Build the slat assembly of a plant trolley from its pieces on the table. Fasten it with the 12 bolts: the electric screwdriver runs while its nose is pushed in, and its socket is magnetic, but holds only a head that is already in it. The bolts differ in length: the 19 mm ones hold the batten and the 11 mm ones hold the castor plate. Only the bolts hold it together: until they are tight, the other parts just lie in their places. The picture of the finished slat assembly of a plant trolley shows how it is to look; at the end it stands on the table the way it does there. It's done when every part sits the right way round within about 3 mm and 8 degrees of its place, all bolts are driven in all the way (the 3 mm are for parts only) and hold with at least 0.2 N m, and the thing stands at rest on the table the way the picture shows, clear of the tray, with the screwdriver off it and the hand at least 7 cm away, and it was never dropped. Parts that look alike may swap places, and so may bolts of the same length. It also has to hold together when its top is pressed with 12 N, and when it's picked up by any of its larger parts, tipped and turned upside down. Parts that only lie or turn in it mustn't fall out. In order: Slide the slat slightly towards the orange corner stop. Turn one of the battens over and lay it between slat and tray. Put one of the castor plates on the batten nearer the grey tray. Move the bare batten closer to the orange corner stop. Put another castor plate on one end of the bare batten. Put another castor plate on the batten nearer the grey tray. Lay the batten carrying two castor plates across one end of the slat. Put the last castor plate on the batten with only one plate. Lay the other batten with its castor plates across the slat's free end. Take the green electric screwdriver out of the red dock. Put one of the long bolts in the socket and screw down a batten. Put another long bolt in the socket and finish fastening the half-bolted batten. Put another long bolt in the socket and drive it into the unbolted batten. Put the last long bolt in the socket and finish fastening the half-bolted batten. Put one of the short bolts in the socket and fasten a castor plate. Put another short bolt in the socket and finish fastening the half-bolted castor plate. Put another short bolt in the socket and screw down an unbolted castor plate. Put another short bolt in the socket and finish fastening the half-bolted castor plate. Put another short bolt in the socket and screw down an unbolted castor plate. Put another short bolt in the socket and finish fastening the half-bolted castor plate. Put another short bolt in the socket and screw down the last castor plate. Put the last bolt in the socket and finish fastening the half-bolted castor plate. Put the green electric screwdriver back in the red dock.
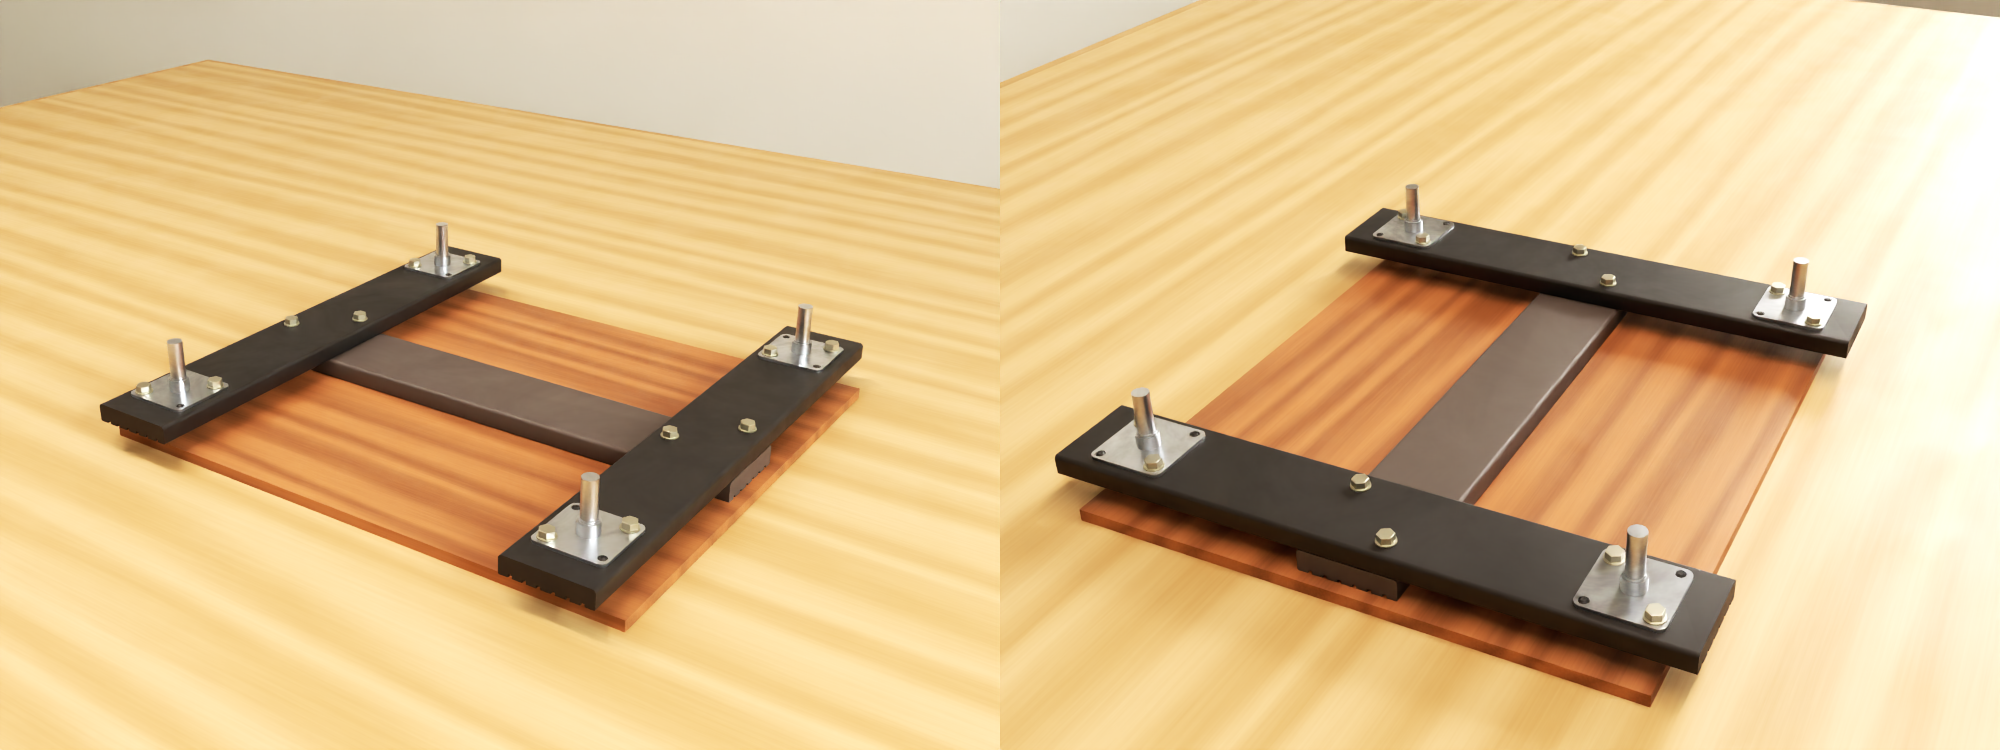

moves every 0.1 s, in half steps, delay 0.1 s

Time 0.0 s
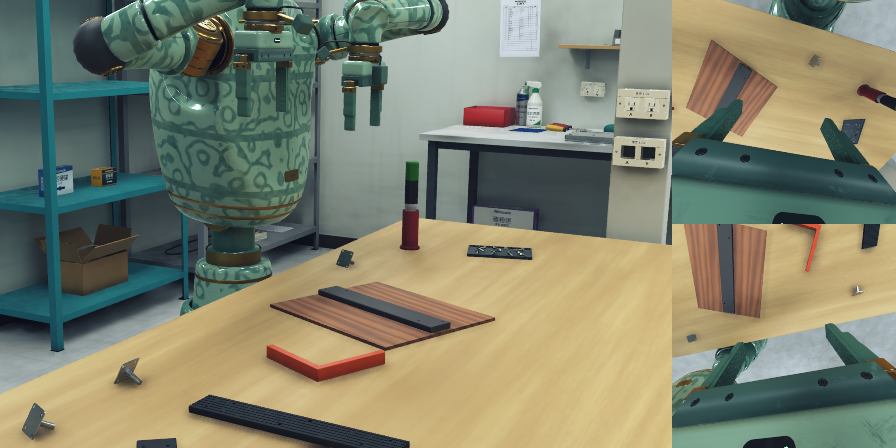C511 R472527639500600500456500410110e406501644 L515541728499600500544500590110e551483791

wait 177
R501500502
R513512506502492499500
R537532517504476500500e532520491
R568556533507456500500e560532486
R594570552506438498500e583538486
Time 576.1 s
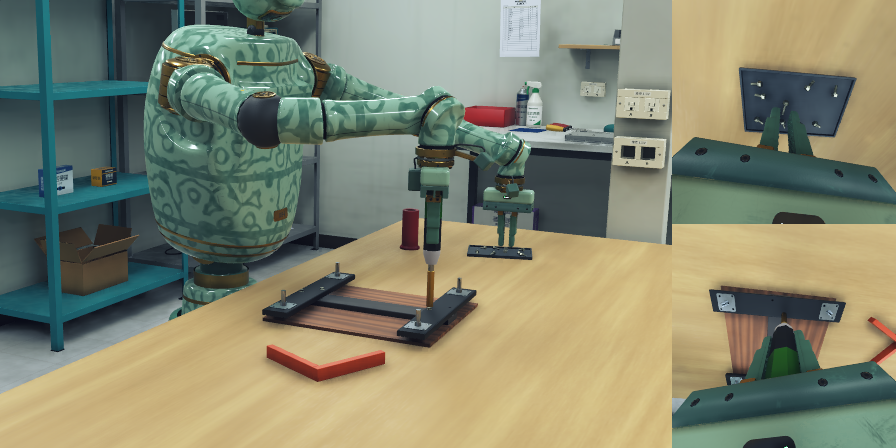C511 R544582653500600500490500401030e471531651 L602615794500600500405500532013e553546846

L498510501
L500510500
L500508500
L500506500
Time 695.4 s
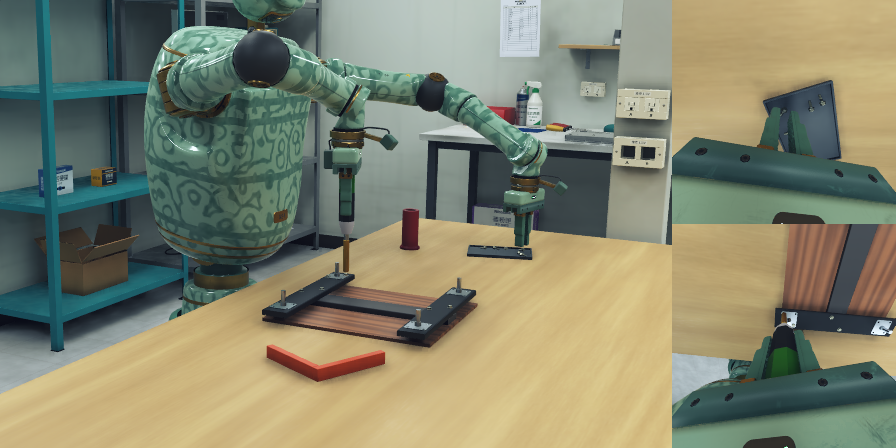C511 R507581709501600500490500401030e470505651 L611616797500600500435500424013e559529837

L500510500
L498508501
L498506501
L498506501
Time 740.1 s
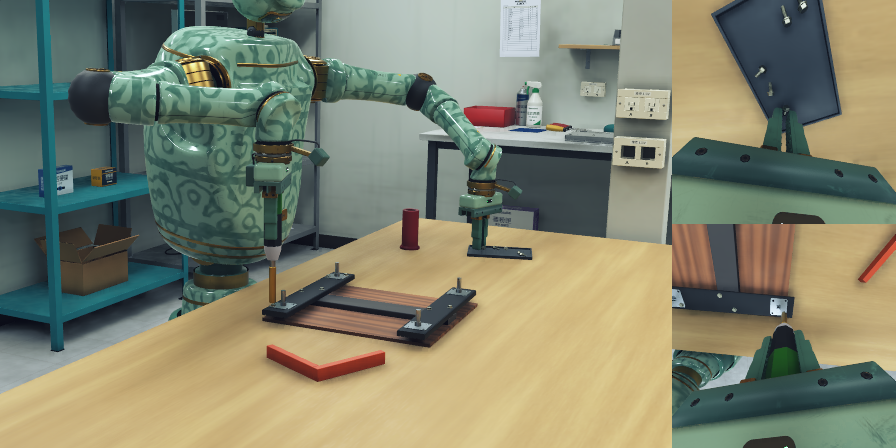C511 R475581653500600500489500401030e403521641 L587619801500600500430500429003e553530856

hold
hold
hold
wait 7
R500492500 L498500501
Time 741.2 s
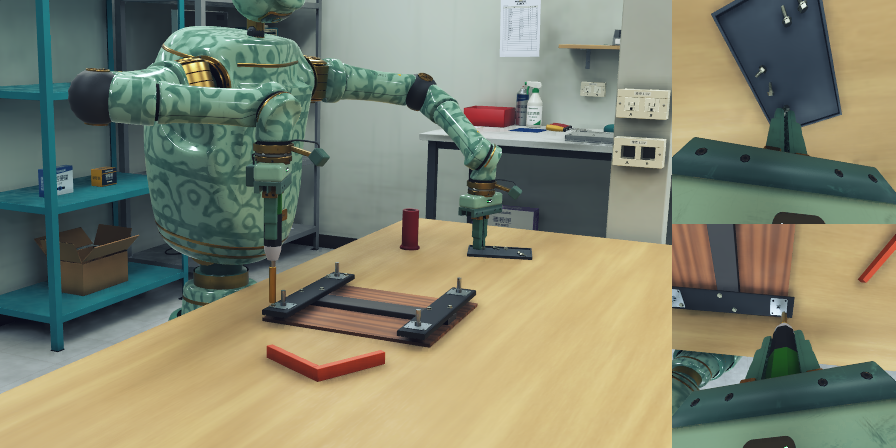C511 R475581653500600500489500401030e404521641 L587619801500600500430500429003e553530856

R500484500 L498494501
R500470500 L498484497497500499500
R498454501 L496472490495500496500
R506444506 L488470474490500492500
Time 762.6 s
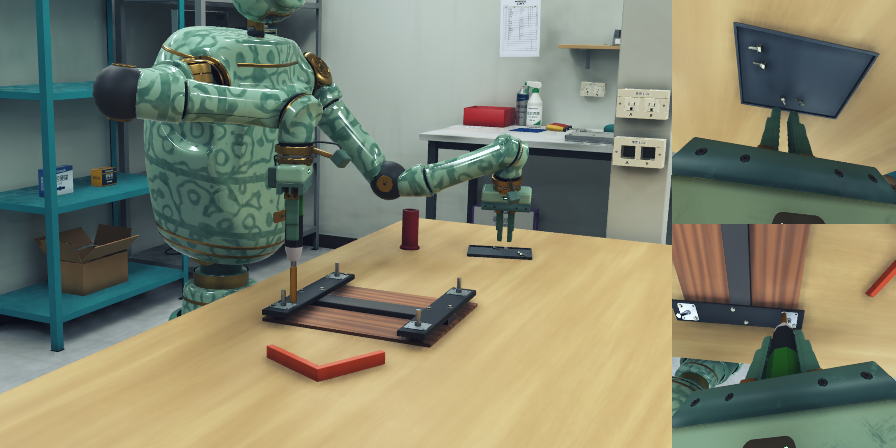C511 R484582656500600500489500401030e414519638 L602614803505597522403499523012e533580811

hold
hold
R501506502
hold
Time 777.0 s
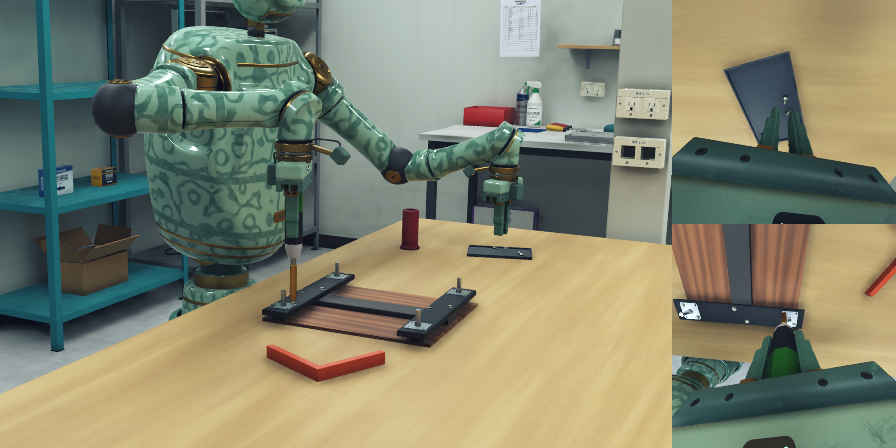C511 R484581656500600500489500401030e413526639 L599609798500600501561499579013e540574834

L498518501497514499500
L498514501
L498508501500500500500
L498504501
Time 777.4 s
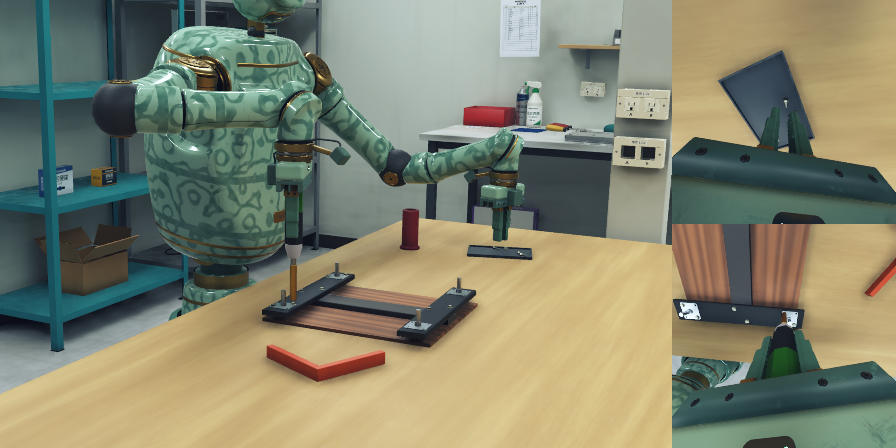C511 R484581656500600500489500401030e413526639 L599613797499600499572501570013e538576834

hold
hold
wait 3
L500498500e509486518
Le518470540
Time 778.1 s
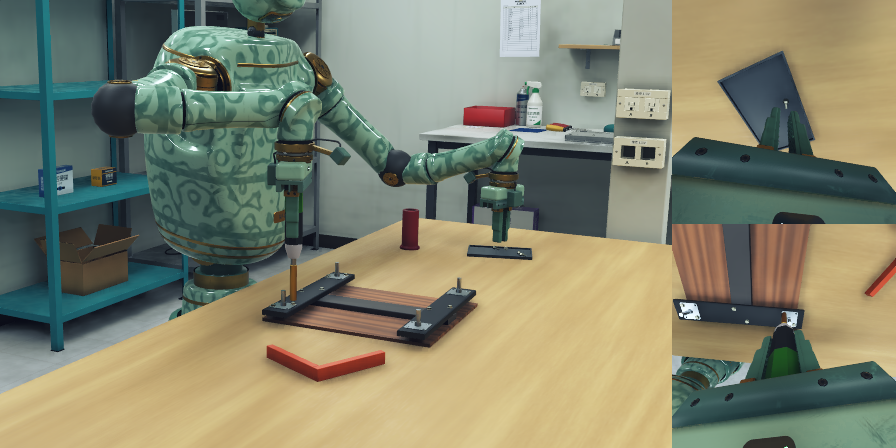C511 R484581656500600500489500401030e413526639 L599613797499600499571501570013e538576834

Le525458551
Le525452548
Le525450543
L498498501e523448537
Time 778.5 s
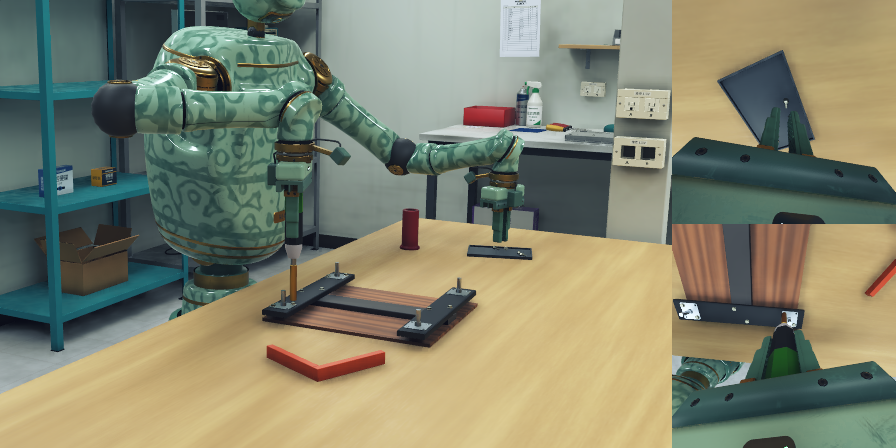C511 R484581656500600500489500401030e413526639 L599613797500600500571501570013e543568842

Le522448531
Le521448527
Le520448521
Le520448516
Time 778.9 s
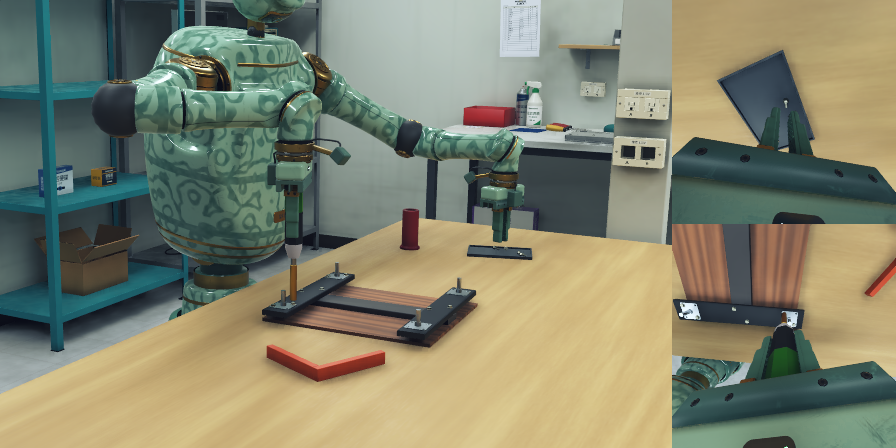C511 R484581656500600500489500401030e413526639 L599613797500600500571500570013e547558849

Le517448513
Le517450508
Le517450504
Le515452502
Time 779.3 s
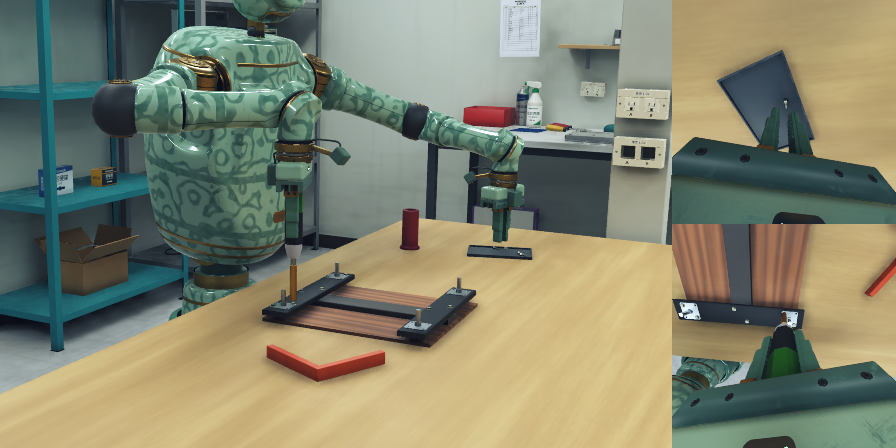C511 R484581656500600500489500401030e413526639 L599613797500600500571501570013e551547851

Le513454499
Le511464498
hold
hold
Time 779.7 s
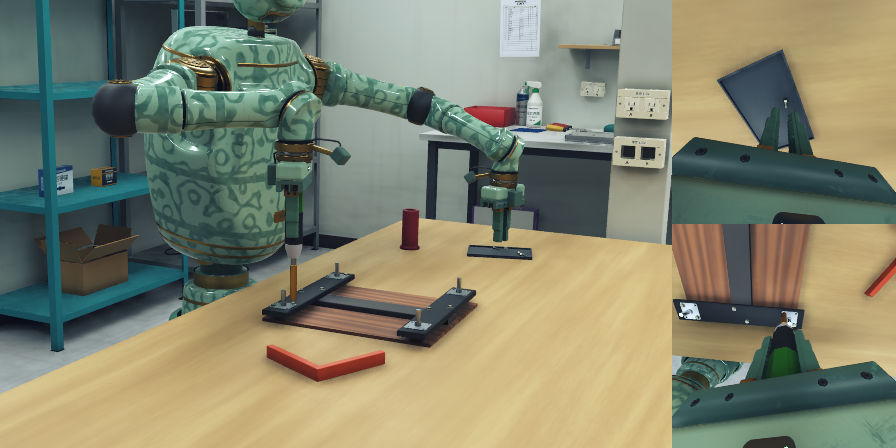C511 R484581656500600500489500401030e413526639 L599613797500600499571501570013e554538851

hold
hold
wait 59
L499500503500496500500
L501500502500492500500
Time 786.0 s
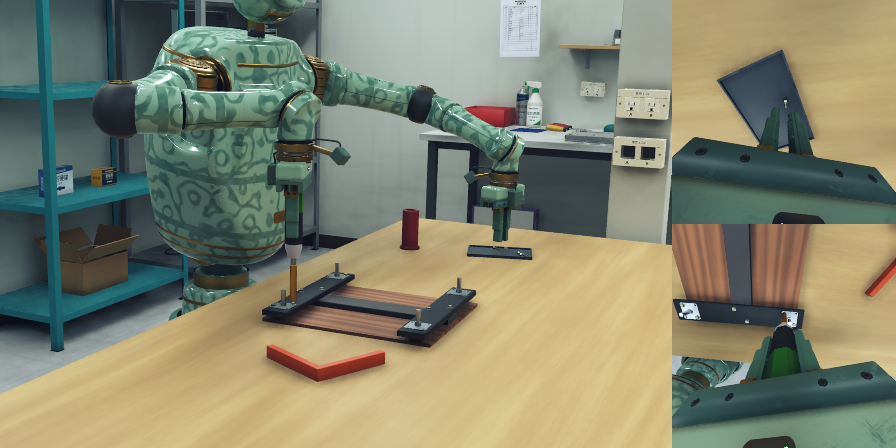C511 R484581656500600500489500401030e413526639 L599613797500600499571501570013e554538851

L501500502500482500500
L501498502500470500500
L502498503500460500500
L503498505500452500500
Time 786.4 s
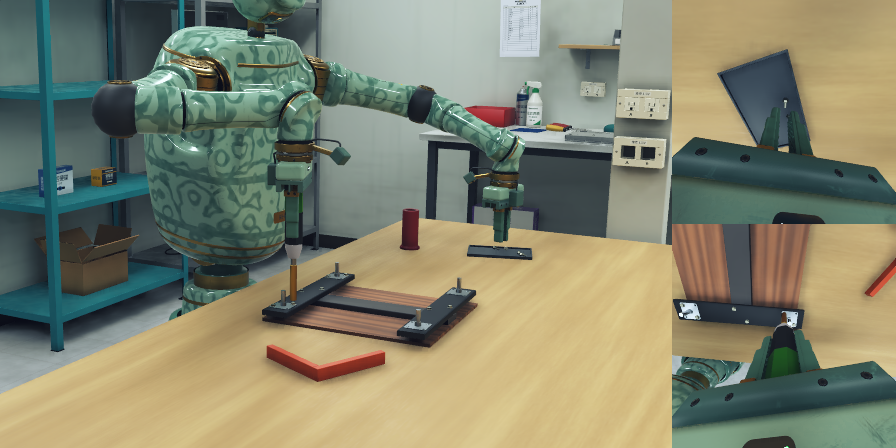C511 R484581656500600500489500401030e413526639 L600613798500600499562501579013e554538851

L504500507500452500500
L504500507500456500500
L502498503500468500500
L501498502502478499500
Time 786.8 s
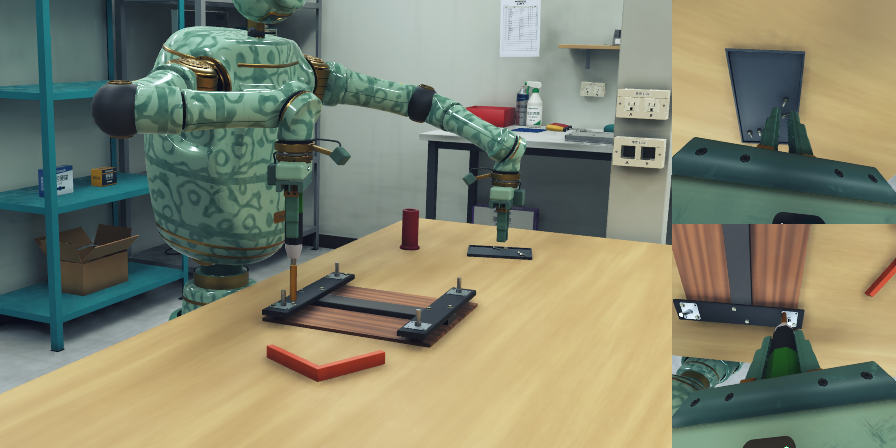C511 R484581656500600500489500401030e413526639 L600613799500600499533501594013e554537851

L499498503502488499500
L498500501500496500500
hold
hold
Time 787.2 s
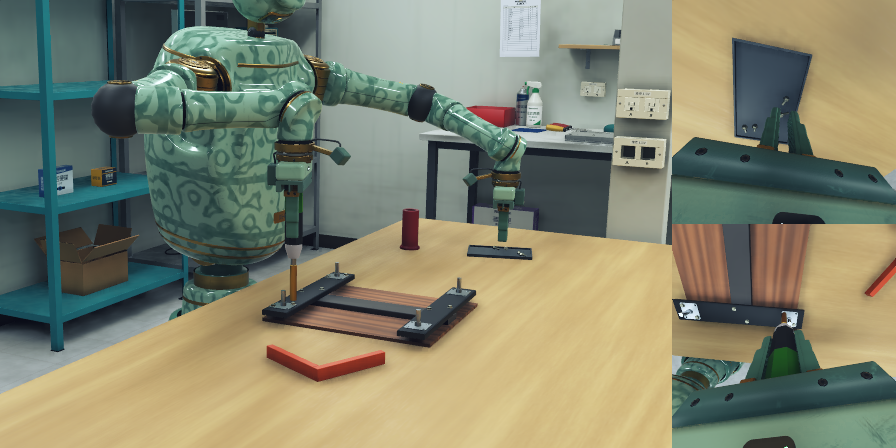C511 R484581656500600500489500401030e413526639 L601613799500600500522500597013e554537851

L500498500
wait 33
L497500502
L492502503500498500500
L490504504
L489504505
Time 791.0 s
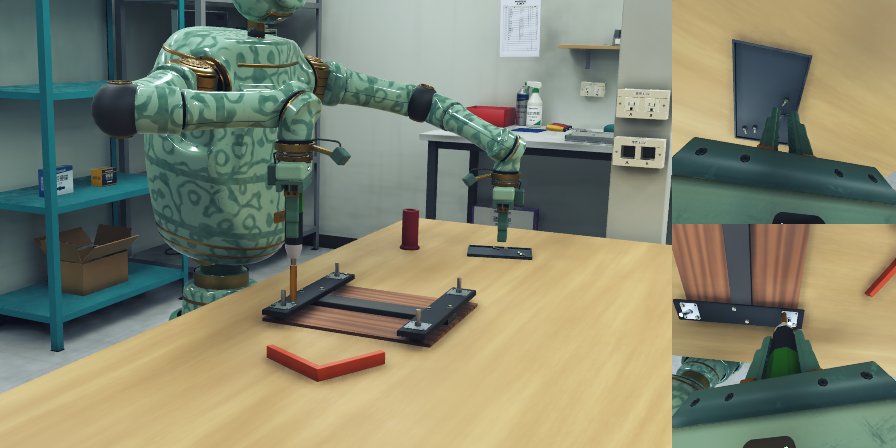C511 R484581656500600500489500401030e413526639 L600614799500600500522500598013e554537852

L488504503500498500500
L489504502
L491504501
L494506502
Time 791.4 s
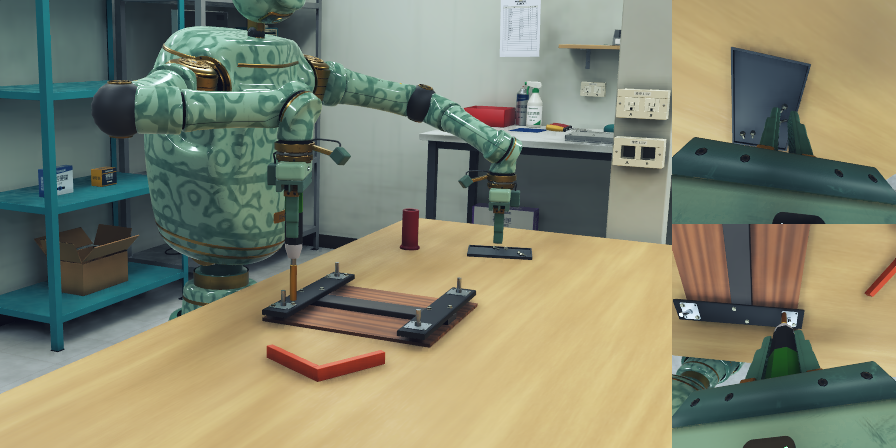C511 R484581656500600500489500401030e413526639 L598615800500600500521500598013e553537853

L497508502
L499508503
L501508502
L500508500
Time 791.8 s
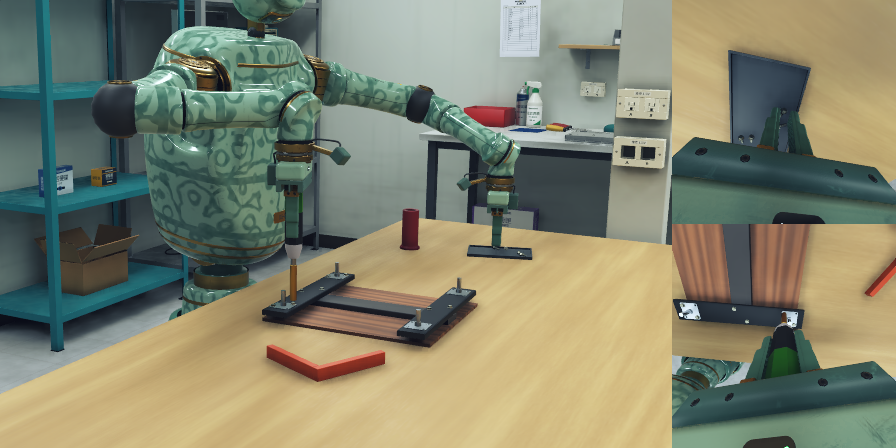C511 R484581656500600500489500401030e413526639 L597616800500600500521500598013e553538853

L499510498
L500508500
L500506500
hold
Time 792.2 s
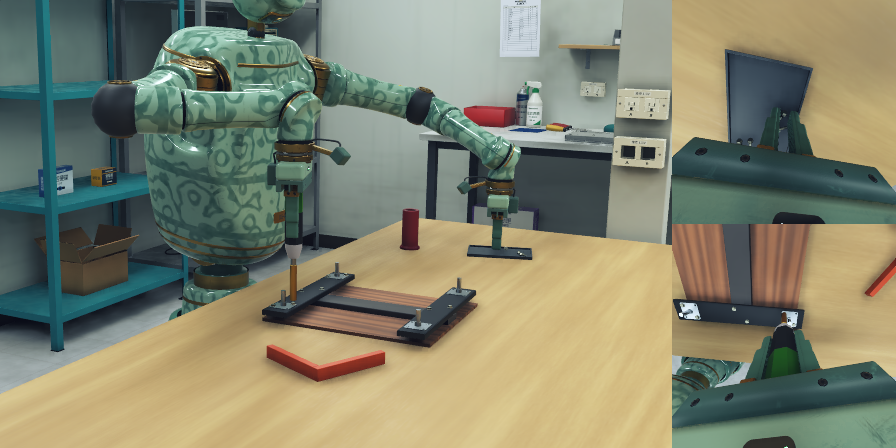C511 R484581656500600500489500401030e413526639 L597618800500600500521500598013e553539852

hold
L498498501499498498497
hold
L498498501500500500497
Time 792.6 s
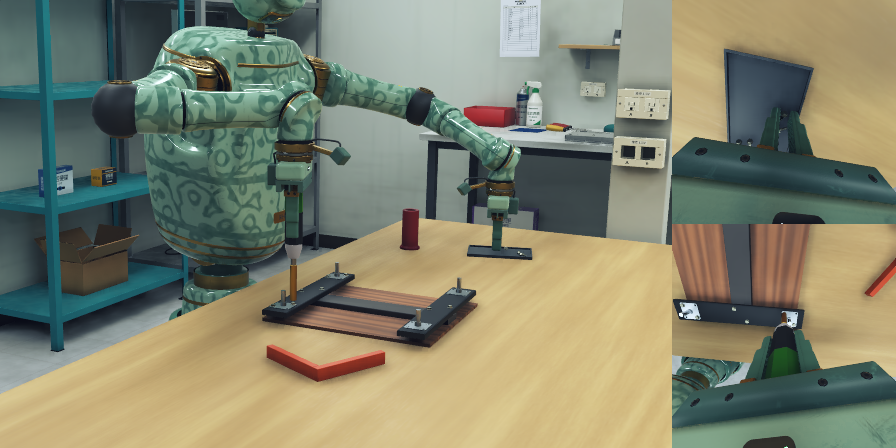C511 R484581656500600500489500401030e413526639 L597619800500600500521500598010e553539853

hold
hold
hold
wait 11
L494498499
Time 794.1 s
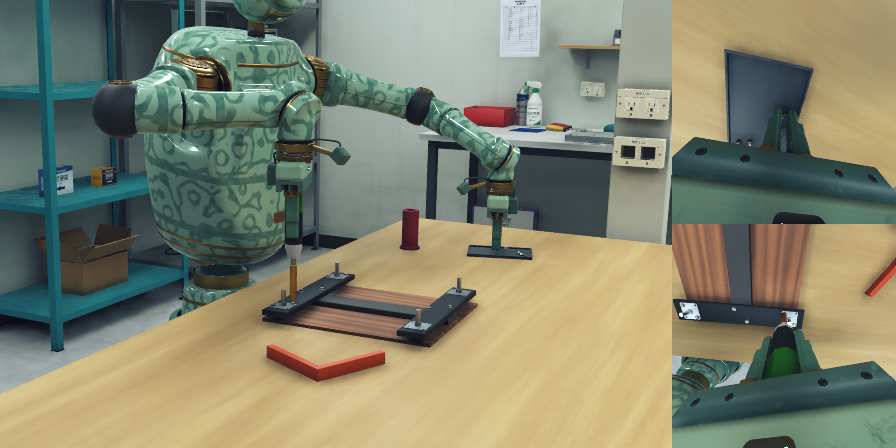C511 R484581656500600500489500401030e413526639 L597619800500600500521500598008e553539853

L489498497
L486498497
L488500496
hold
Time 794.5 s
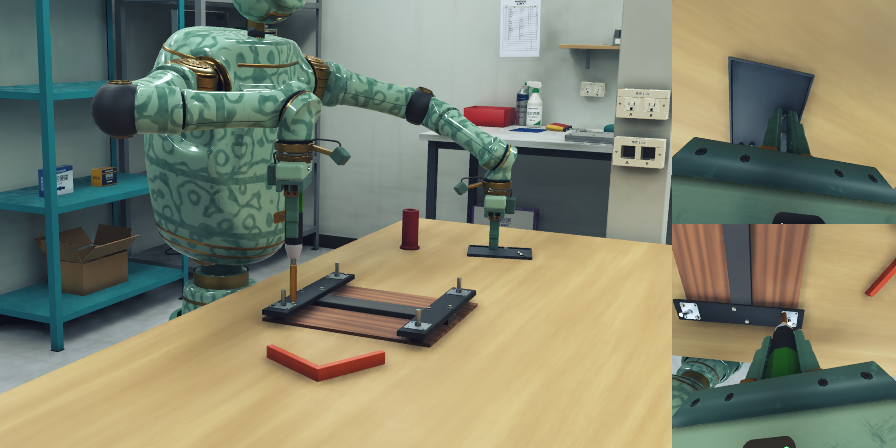C511 R484581656500600500489500401030e413526639 L595618799500600500520500598008e553539853

hold
hold
L498500501500500500508
hold
hold
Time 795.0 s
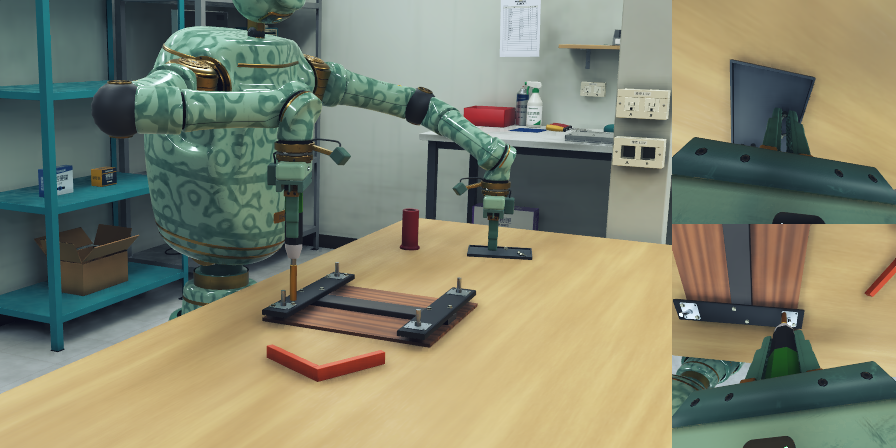C511 R484581656500600500489500401030e413526639 L595619799500600500520500598016e553539853

L501498502
hold
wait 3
L498496501
L500492500
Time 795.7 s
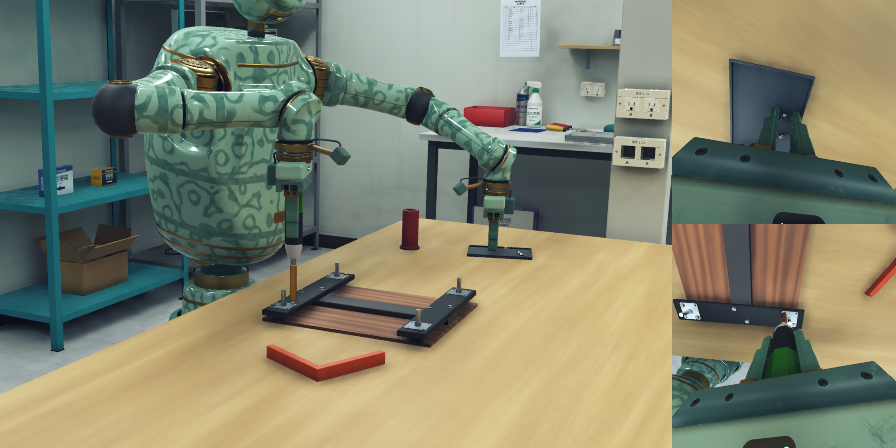C511 R484581656500600500489500401030e413526639 L595619799500600500520500598016e553539853

L503484498500506500497
L507476496500518500500
L510474494500530500500
L514482491500538500500
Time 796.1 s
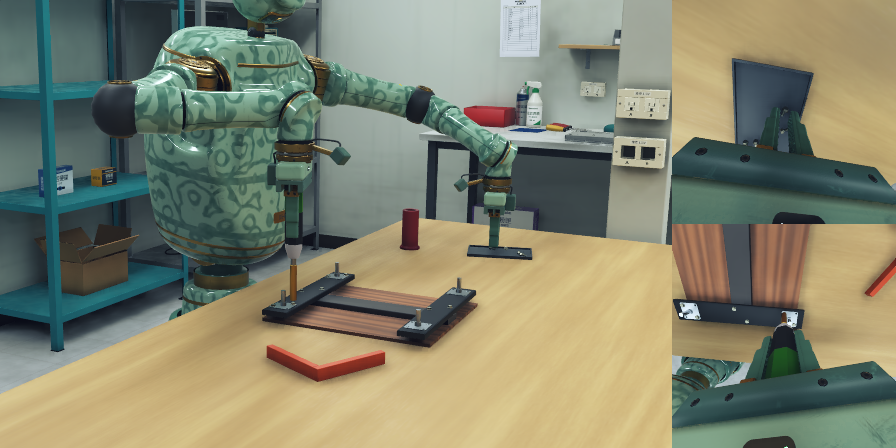C511 R484581656500600500489500401030e413526639 L596616799500600500526500597013e553538853

L512490493500532500500
L505496497500516500500
hold
L499498503500500500503
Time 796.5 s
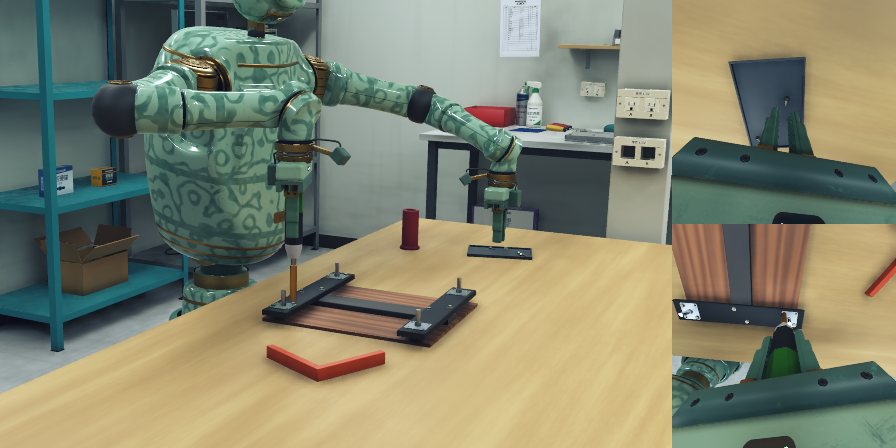C511 R484581656500600500489500401030e413526639 L598613797500600500545500589013e554538852

hold
L500500500500500500497
hold
hold
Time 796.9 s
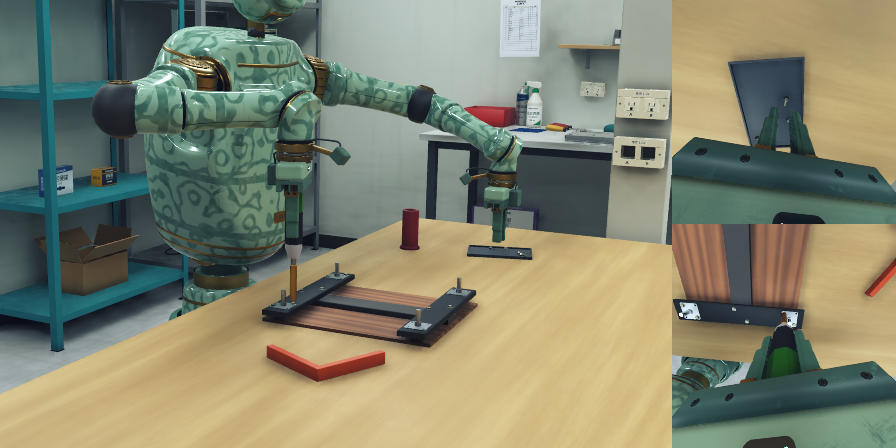C511 R484581656500600500489500401030e413526639 L598613797500600500545500589014e554538852

hold
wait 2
L498498501500500500503
hold
L500498500500500500497
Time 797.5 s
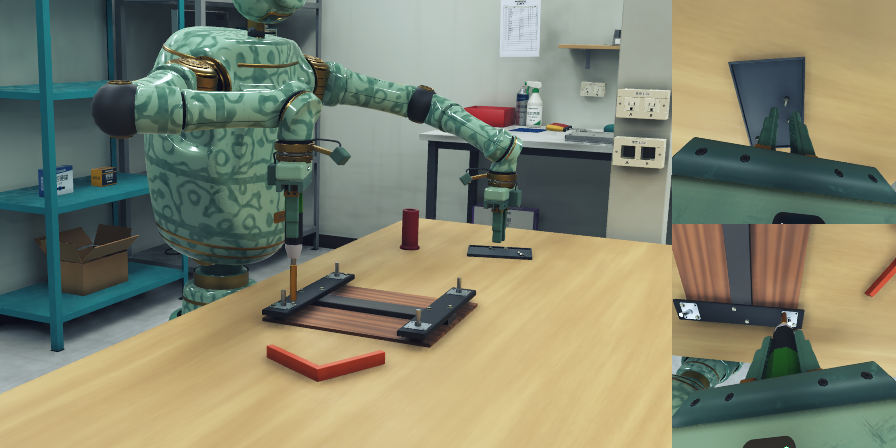C511 R484581656500600500489500401030e413526639 L598613797500600500545500589016e554538852

hold
hold
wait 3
L499500503500500500503
hold
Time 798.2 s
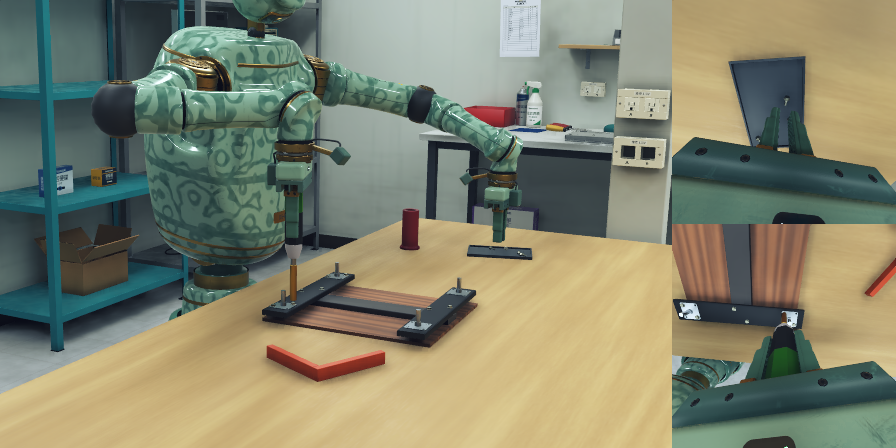C511 R484581656500600500489500401030e413526639 L598613797500600500545500589013e554538851

L498500501500500500497
hold
hold
hold
